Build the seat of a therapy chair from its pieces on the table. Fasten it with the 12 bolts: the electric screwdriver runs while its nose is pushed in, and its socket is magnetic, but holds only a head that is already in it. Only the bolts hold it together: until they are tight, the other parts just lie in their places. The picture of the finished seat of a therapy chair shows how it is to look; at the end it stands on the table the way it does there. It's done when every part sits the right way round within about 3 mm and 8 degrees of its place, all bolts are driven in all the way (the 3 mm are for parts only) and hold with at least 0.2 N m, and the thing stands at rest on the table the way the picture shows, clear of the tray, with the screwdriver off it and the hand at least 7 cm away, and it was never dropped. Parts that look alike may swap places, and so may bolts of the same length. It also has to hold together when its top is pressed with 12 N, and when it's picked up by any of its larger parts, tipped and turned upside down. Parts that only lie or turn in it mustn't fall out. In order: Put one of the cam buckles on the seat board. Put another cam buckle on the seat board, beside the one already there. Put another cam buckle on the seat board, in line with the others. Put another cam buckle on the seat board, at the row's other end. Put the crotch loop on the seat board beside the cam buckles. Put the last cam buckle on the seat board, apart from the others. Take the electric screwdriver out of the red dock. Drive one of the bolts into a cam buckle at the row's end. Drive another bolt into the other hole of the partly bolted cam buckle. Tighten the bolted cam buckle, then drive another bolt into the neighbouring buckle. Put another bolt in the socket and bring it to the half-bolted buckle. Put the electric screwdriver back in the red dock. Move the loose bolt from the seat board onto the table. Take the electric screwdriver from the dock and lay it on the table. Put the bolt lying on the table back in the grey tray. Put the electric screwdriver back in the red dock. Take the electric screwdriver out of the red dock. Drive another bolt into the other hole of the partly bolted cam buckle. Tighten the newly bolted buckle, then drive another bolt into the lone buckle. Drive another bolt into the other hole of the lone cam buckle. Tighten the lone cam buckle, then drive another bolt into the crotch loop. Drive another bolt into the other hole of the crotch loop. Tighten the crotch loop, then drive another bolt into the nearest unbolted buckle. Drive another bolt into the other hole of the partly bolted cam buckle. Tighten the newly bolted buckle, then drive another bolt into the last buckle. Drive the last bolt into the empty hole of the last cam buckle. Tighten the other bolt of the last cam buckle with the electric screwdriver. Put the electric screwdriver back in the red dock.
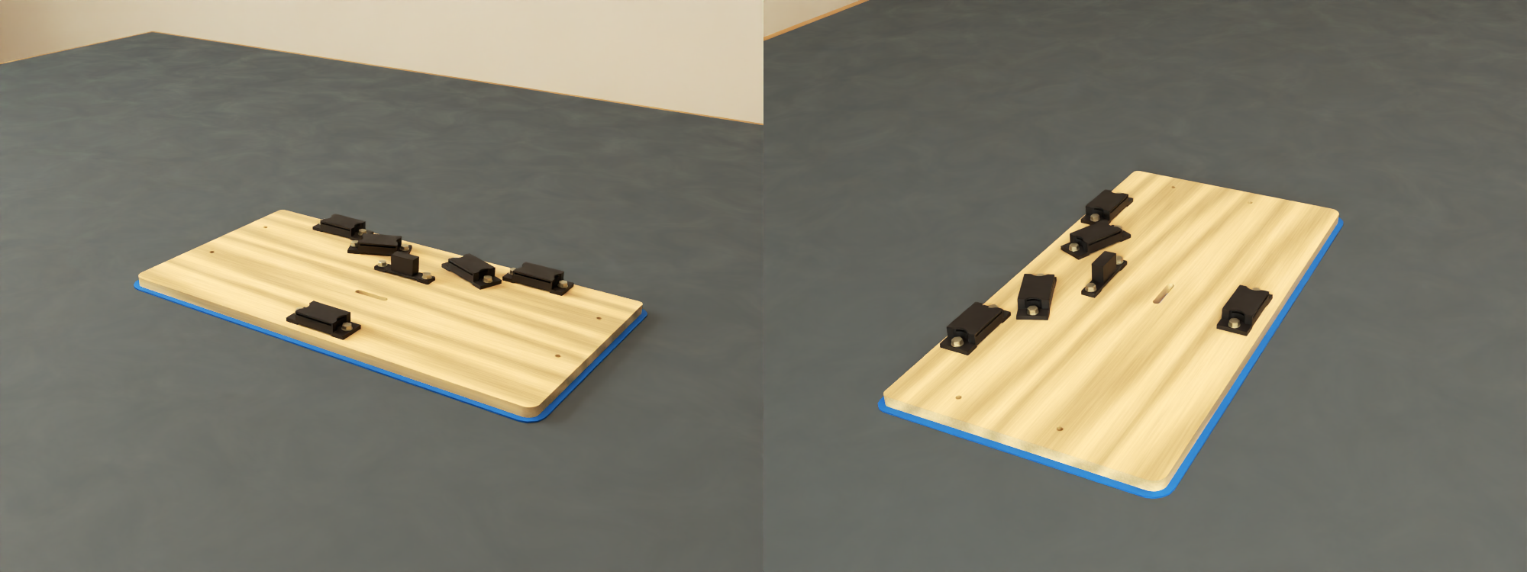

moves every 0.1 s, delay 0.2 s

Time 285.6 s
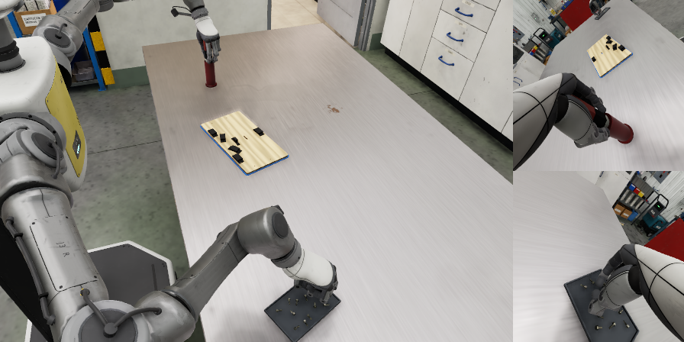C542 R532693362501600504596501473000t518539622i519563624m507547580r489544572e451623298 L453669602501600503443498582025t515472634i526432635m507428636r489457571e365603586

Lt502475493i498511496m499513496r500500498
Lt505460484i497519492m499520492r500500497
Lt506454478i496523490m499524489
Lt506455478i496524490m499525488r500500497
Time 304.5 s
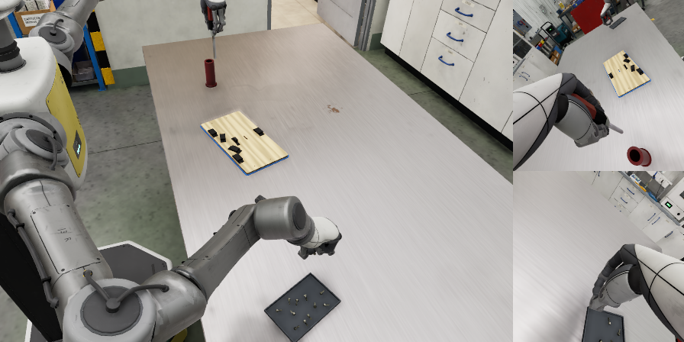C542 R533683382497600503583501555000t519545622i520557623m507548570r489546562e456612301 L464636588494600501435495576020t516468634i520432636m505433633r489454560e372593584

R497494519501470501500 L532497458498492504500t496457479e530501495
R495495520500470501500 L529498458498492504500t496457479
R495495520500470500500 L527498458498492504500t496457479
R495497520500470500500 L525499457498492504500t496457479
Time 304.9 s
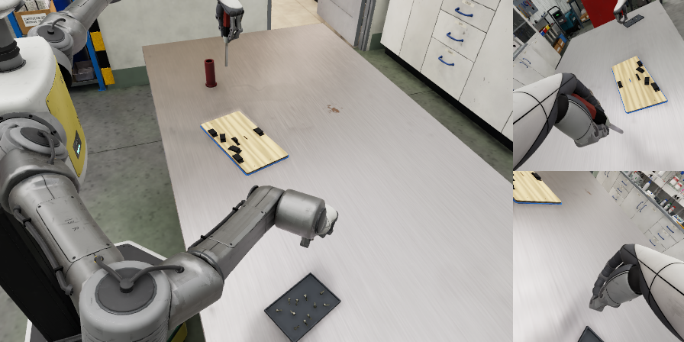C542 R532681389496600502550500586000t519545622i520557623m507548570r489546562e463610307 L478635570486599497426492567020t516468634i520432636m505433633r489454560e384594582

R494498520500469501500 L523499457497492504500t496457479
R494500521500469501500 L521501456497492504500t496457479e526500491
R494501520500470500500 L519501456497491504500t496457479
R494502519501470500500 L517501454497491504500t496457479
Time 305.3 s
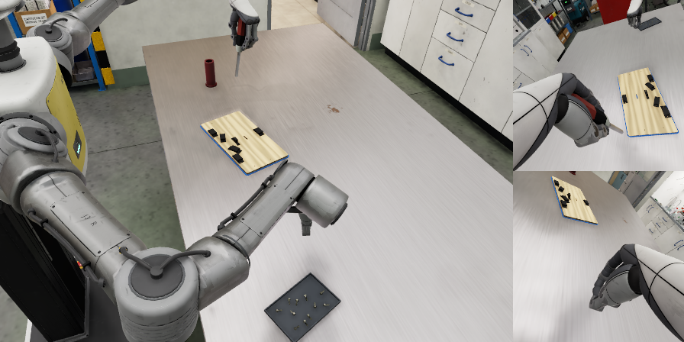C542 R530680398496600500506500600000t519545622i520557623m507548570r489546562e471615316 L489635551480597491419488557020t516468634i520432636m505433633r489454560e395595579

R493503519501470498500 L515502453497492503500t496457479
R492504518502471495500 L514504453497492503500t496457479e524501489
R491505516504472492500 L514505453496491503500t496457479
R491506515507473490500 L515504453496491504500t496457479
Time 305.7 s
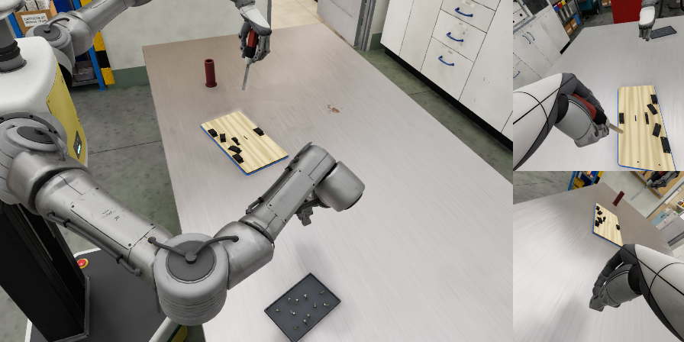C542 R529681407499600500462499592000t519545622i520557623m507548570r489546562e479621326 L497636530475595484413485547020t516468634i520432636m505433633r489454560e406595574

R492507514510475489500 L516505454496491504500t496457479
R493507512512478488500 L518505455496491503500t496457479e528502482
R492507511515480487500 L519507456496492503500t496457479
R492508510517481487500 L520507457496492503500t496457479
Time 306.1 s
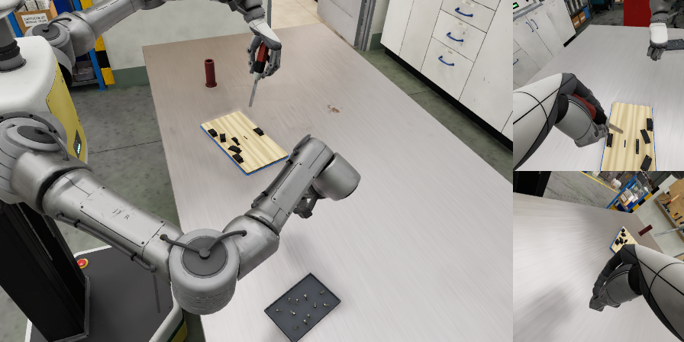C542 R526684414513598515429498570000t519545622i520557623m507548570r489546562e479627329 L504639509471592474408481536020t516468634i520432636m505433633r489454560e417596568

R492510510519485486500 L521509457495491503500t496457479
R492513511522490486500e485524487 L522510457495491502500t496457479e529507475
R491514511522495487500 L522512458496491502500t496457479
R492514509519498489500 L522511459496491502500t496457479
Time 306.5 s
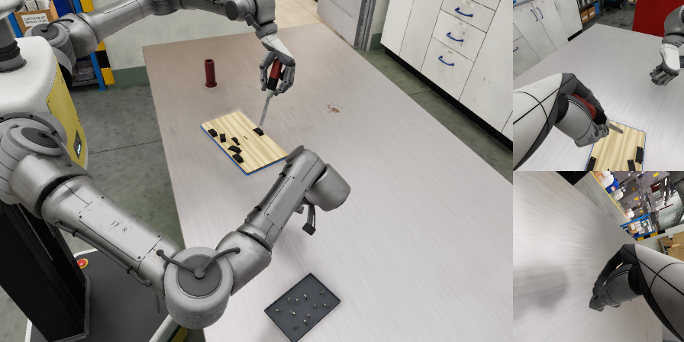C542 R524688420525586545413499550000t519545622i520557623m507548570r489546562e474636324 L513643490470588465406478526020t516468634i520432636m505433633r489454560e430598558

R493514507514499492500 L522512459495491502500t496457479
R496512504507500496500 L521512461495492502500t496457479
R498509502t501504499 L520513462496492501500t496457479e523509470
R498505500501500500500e500504503 L518513463496492501500t496457479
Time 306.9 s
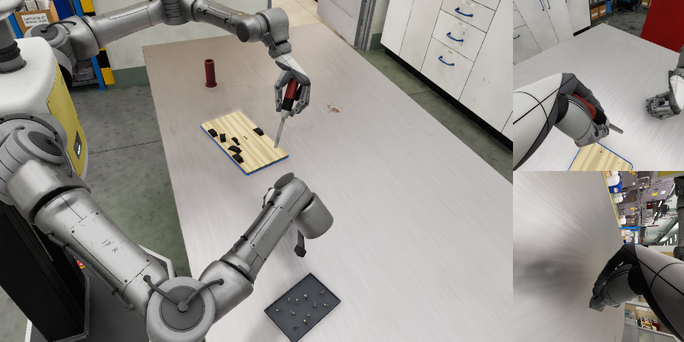C542 R521694424534568565411500546000t519545622i520557623m507548570r489546562e468645321 L524648470471584455404475515020t516468634i520432636m505433633r489454560e441602546

R498502500 L513513469497493500500t496457479e516510475
Re502505502 L506514477498496500500t496457479
L501508486498498499500t496457479e506506489
Re501504502 L498508493499499500500t496457479
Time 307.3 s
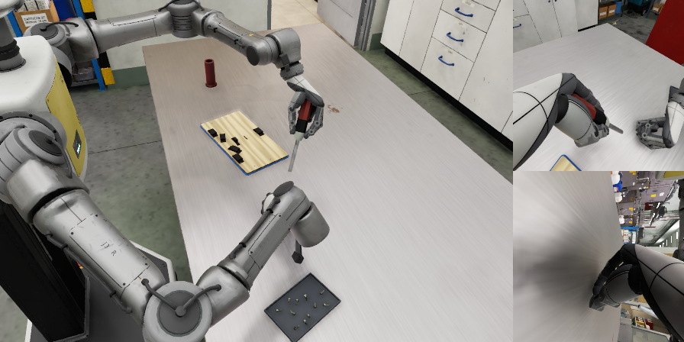C542 R521696424534567566412499547000t519546622i520557623m507548570r489546562e468645321 L531654455473581448404473507020t516468634i520432636m505433633r489454560e447606535

L498500497t496457479e502501496
Lt496457479
Lt496457479
Lt496457479
